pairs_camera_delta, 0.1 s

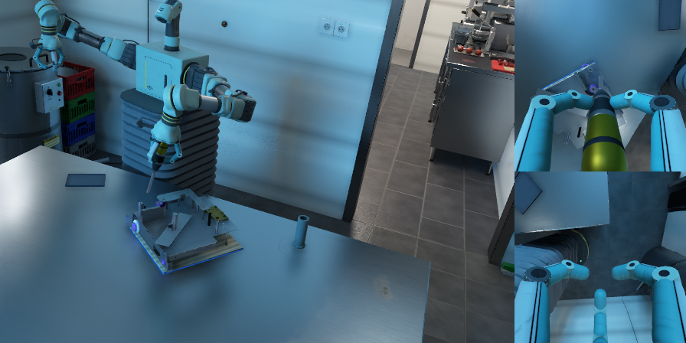R -869 -434 2111, -11 88 46, -56 -44 71, 36, tips 0 -26 133, 23 13 133, -22 13 133. L -329 -37 1647, -35 80 48, -55 -59 59, 28, tips 0 24 132, 17 -8 132, -20 -11 133. Base. Camera 1025, 11 -88 -46

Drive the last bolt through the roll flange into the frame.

R: position x=+0 y=+0 z=+0 grip=+1 thumb thumb_x=+0 thumb_y=+0 thumb_z=+0 index index_x=+1 index_y=+0 index_z=+0 middle middle_x=+0 middle_y=+0 middle_z=+0 | L: position x=+46 y=+10 z=-48 rotation rx=-1.0 ry=+0.0 rz=-8.0 grip=-14 thumb thumb_x=+0 thumb_y=-19 thumb_z=-14 index index_x=-18 index_y=+10 index_z=-13 middle middle_x=+24 middle_y=+15 middle_z=-22 | base forward=+0 left=+0 turn_left=+0.0
